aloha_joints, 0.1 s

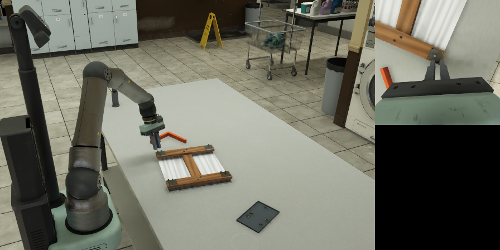R joints -65 35 -21 99 -4 54 120, 415 346 59, 12 -25 -96, -94 -34 -3, 11. Torso joints 404. Base. Camera -37 -1059 919, 35 82 -45, 92 -39 0
[-1.133, 0.615, -0.371, 1.730, -0.066, 0.935, 2.089, 0.10, 0.404, 0.000, 0.000, 0.000]

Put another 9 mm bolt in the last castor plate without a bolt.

[-1.013, 0.531, -0.352, 1.769, 0.038, 0.938, 2.017, 0.13, 0.404, 0.000, 0.000, 0.000]
